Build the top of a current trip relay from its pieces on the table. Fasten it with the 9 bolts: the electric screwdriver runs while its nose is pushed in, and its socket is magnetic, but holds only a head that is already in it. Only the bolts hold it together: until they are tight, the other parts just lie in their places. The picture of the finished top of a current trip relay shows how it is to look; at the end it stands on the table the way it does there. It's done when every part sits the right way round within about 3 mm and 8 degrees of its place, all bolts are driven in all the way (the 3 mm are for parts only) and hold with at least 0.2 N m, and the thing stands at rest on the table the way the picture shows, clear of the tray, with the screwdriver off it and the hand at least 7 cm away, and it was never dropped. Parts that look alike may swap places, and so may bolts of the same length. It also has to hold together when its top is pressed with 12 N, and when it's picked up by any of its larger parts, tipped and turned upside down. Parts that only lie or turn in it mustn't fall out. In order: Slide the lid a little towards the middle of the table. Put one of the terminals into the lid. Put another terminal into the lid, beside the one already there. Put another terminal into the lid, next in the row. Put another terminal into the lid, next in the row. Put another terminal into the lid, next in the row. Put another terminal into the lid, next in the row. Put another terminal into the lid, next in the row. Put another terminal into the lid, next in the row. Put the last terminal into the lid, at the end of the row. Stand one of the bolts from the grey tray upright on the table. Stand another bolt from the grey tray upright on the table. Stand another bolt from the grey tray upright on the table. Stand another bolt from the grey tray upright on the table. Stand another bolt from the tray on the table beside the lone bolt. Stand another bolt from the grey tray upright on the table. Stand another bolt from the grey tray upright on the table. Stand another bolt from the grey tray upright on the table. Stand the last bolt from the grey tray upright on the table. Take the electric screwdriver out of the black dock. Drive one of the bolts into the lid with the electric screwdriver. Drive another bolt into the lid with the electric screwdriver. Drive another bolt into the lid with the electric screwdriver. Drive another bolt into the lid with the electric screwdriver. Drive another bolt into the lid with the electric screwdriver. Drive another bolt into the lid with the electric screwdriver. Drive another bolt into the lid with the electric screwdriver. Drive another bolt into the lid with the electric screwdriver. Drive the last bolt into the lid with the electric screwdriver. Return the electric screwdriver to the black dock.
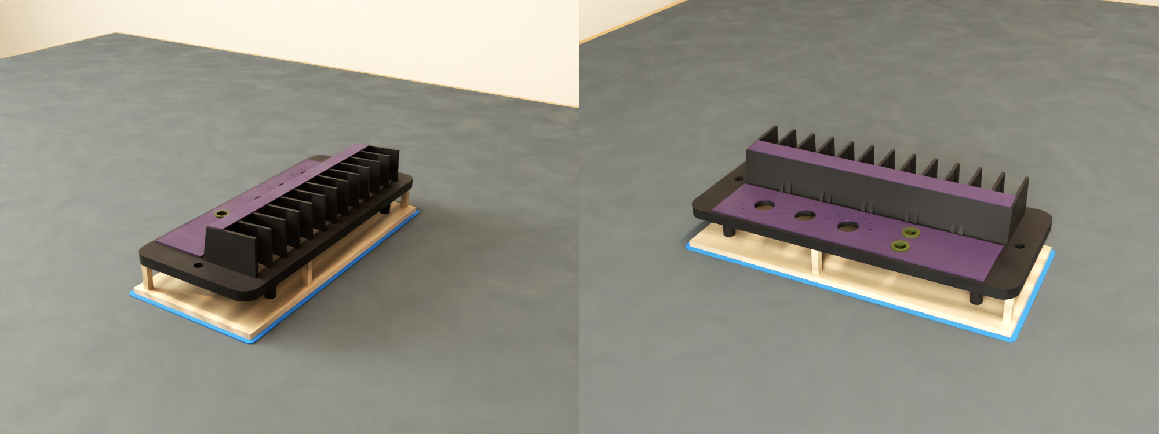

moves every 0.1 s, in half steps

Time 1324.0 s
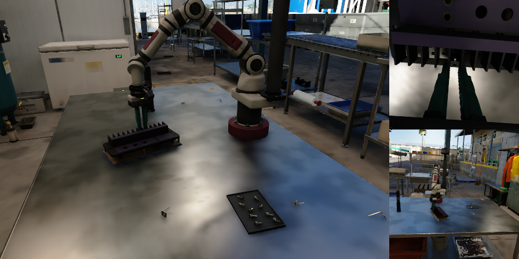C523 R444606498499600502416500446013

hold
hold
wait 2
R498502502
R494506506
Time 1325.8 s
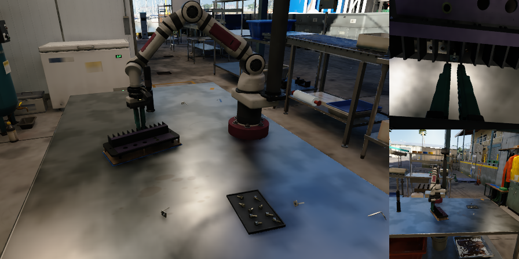C523 R442608500500600501417500445010

R500500500500500500497
hold
R500500500500500500504
hold
R502502498
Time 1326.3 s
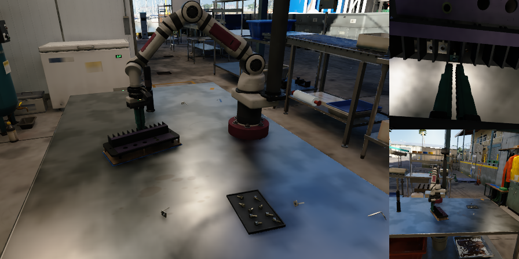C523 R442608500500600501417500445005

R504502496
hold
R504500496
hold
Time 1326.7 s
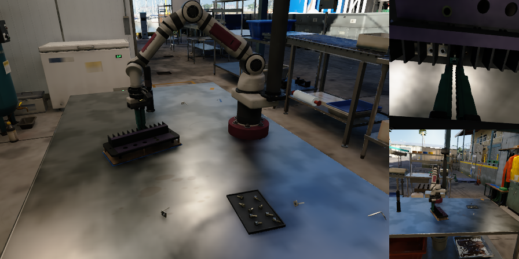C523 R443608499500600501417500445005

R504500496
hold
R502500496
R502500496
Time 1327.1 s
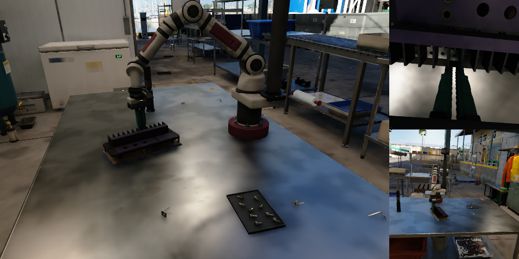C523 R444608498500600501417500445005

hold
R502500500
hold
hold
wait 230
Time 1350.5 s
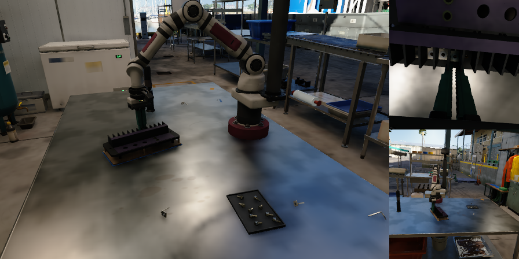C523 R444608498500600501417500445005

R498494500
R496486504500500500507
R497476514500498502500
R499470524500494502500
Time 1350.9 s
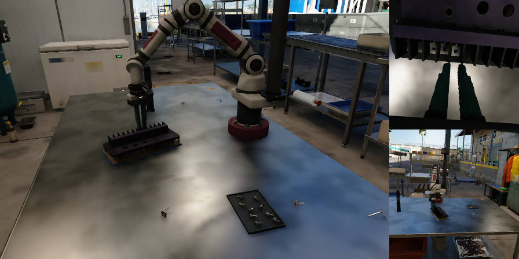C523 R444605500499600500417500444012

R506476540502486504500
R514486557504480506500
R519494571506474508500
R521500581506468508500
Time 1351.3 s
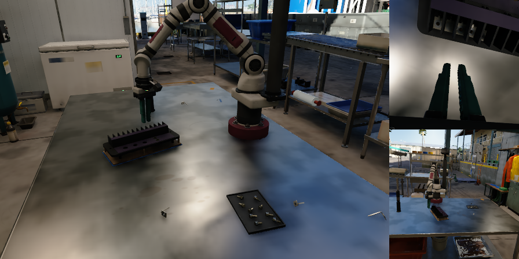C523 R446602511495600502425497433012

R525504587506466508500
R529504589508464510500
R531502589508464512500
R531500589508464510500
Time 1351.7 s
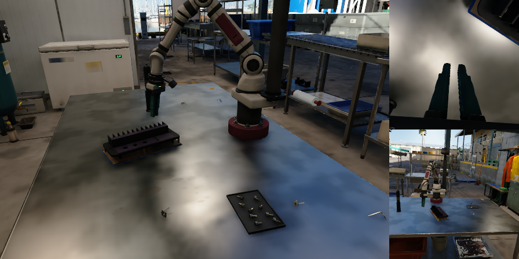C523 R453602532485599503449495414012

R529500589508464510500
R530500591508466510500
R530500591508466510500
R530502591508464510500
